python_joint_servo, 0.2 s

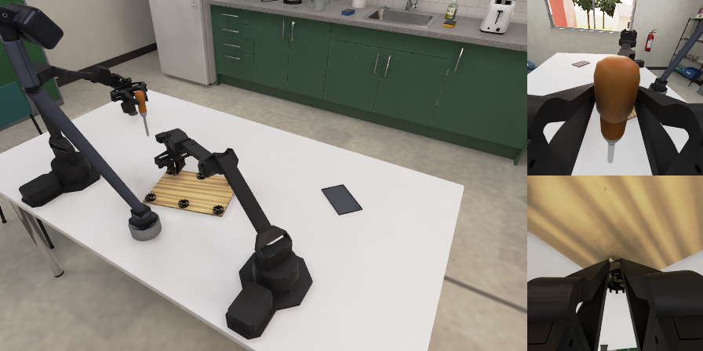R joints 69 55 41 2 70 -3, 276 119 782, 6 24 -97, -95 31 2, 11. L joints -4 -2 119 75 100 62, 334 296 1025, -20 -97 -15, -98 20 2, 37. Camera -491 -757 1633, 68 40 -62, 52 -86 0
right.servo_j([1.212, 0.958, 0.721, 0.027, 1.219, -0.049])
right.gripper.move(0.011)
left.servo_j([-0.074, -0.042, 2.077, 1.307, 1.743, 1.079])
left.gripper.move(0.037)

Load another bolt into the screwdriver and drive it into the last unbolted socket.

right.servo_j([1.212, 0.963, 0.711, 0.027, 1.228, -0.049])
right.gripper.move(0.008)
left.gripper.move(0.032)
